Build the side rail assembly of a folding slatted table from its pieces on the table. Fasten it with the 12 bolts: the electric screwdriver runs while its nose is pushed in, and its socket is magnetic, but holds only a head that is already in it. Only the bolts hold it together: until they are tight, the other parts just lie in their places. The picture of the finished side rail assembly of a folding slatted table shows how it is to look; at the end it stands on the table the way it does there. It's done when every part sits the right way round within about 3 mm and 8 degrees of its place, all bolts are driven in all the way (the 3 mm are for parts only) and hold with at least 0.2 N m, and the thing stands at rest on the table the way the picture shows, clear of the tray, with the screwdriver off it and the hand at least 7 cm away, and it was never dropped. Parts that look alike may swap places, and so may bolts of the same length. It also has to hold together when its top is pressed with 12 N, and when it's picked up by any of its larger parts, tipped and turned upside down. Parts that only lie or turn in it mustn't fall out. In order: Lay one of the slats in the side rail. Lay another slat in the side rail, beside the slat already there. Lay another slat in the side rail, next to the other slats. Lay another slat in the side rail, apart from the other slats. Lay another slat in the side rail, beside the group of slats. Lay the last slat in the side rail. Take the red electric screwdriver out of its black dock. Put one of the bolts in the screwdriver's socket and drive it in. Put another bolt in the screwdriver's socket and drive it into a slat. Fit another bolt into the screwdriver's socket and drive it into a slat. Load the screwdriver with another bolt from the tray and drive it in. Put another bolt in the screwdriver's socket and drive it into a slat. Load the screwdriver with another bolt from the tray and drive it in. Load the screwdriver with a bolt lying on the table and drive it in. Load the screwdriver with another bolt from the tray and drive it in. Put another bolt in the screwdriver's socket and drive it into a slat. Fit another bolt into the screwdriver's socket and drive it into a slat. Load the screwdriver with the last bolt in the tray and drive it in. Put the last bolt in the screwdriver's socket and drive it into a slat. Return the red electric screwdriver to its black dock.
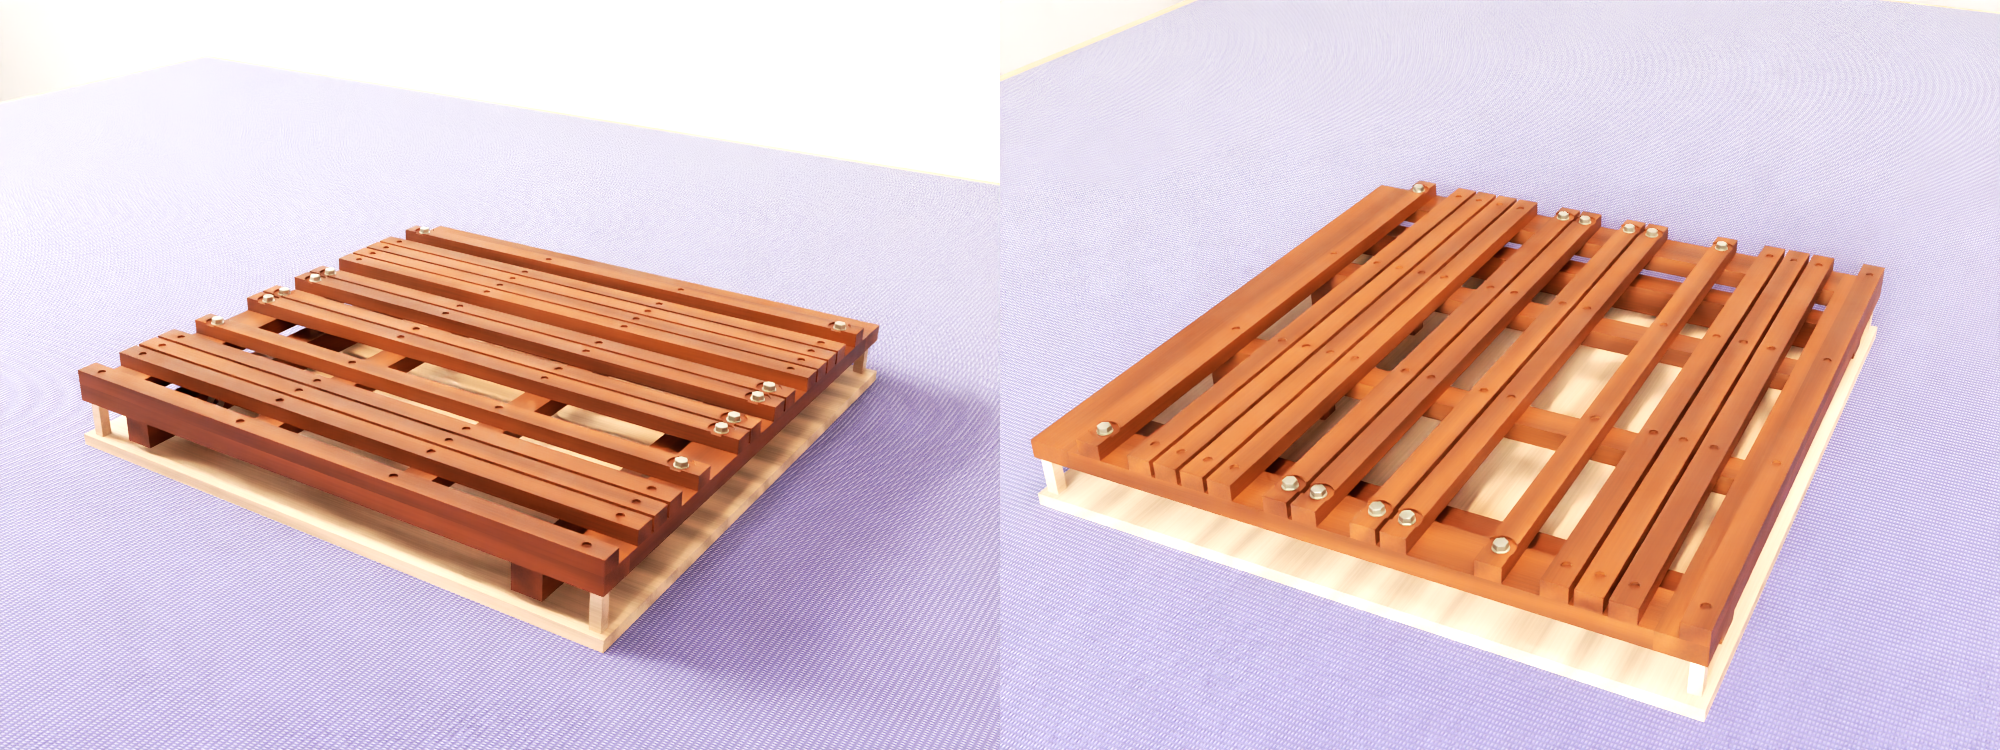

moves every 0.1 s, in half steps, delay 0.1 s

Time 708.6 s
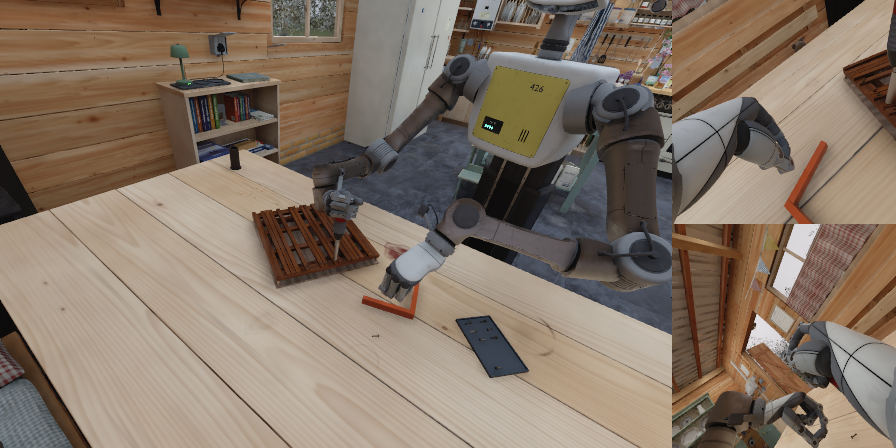C535 R527593403579479442439462431000t525582621i525585603m506546578r488538572e552608520 L544632372487599508578505562000t519454622i520444624m507453574r489455566e657591365

R501508503
hold
hold
hold
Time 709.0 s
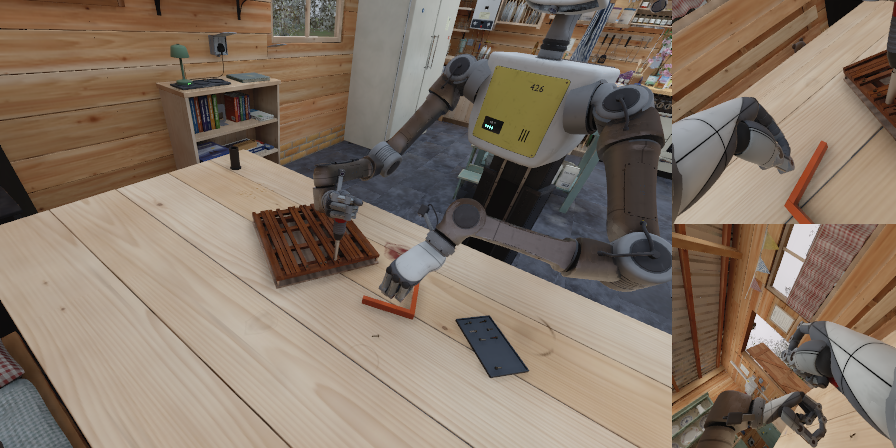C535 R527594403579479442439462431000t525582621i525585603m506546578r488538572e555610518 L544632372487599508578505562000t519454622i520444624m507453574r489455566e657591365

L514498499500498500500
R501506503 L533498496502496501500
R501506503 L552494491506488501500
L568490487512480500500
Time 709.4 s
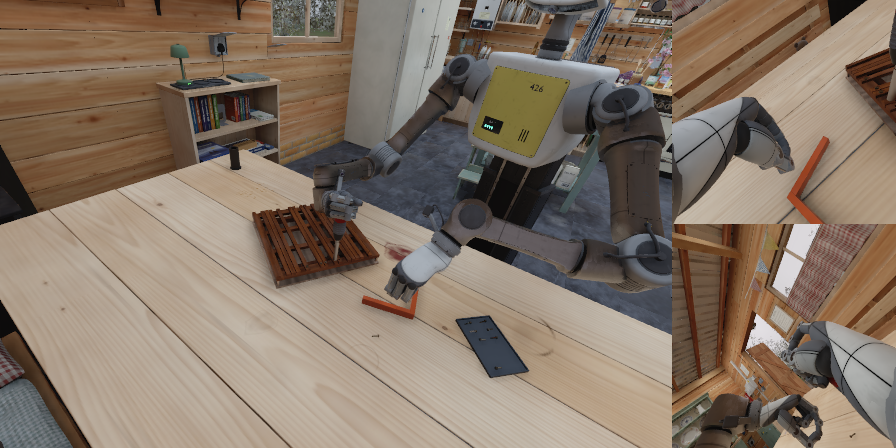C535 R527594403579479442439462431000t525582621i525585603m506546578r488538572e555610518 L550632371486599509575504566000t519454622i520444624m507453574r489455566e663592364

L577488483516472500500
L579490482516468500500
R498506503 L579494482516466500500i500501499m500500501r500500501
R498508503 L579496482514466499500t499500500m500500502r500501503e562502498
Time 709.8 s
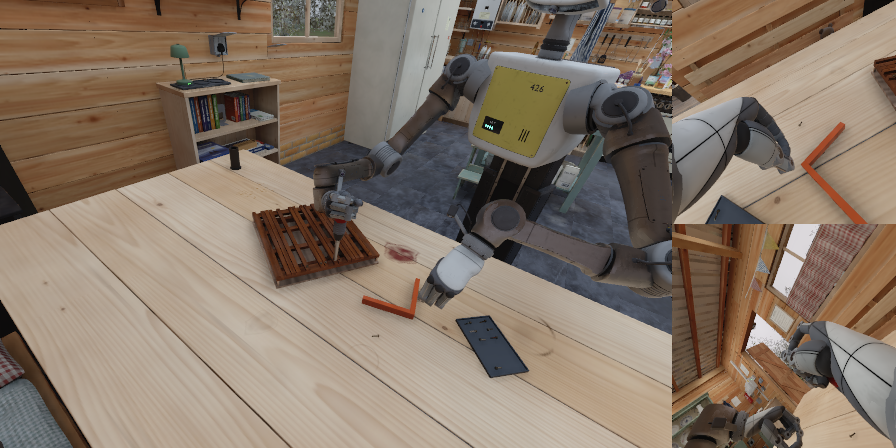C535 R527594403579480442439462431000t525582621i525585603m506546578r488538572e555610518 L566630368482597517559497581000t519454622i520444623m507453574r489455566e677594364

L580496480514464499500t499504500i499496500m500501504r500501505
L580494480514464499500t500502500i500499500
L580494480513464498500t499504500i499496500m500500502
L579496482510464499500m500499502
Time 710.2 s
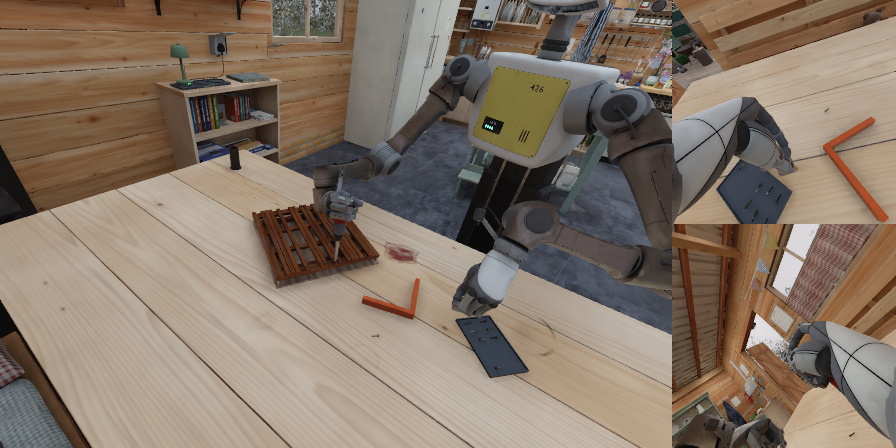C535 R527594403579480442439462431000t525582621i525585603m506546578r488538572e555610518 L583629364476595522536488592000t518457622i519441623m507454578r489457571e691594365

L576504482510464499500
L573512483508464498500m499499502e554502516
R500506504 L565530485508462498500
R501508503 L551550489507462500500
